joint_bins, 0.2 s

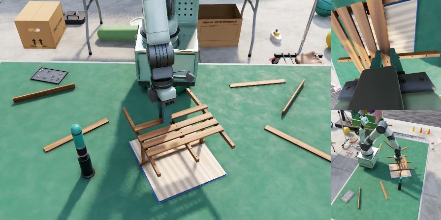R joints 9 30 14 124 -10 19 76, 421 2 186, 14 7 -99, -89 -43 -15, 23. Camera 1165 22 910, -73 -2 -68, -2 100 0

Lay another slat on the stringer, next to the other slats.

127 130 127 128 128 126 128 0
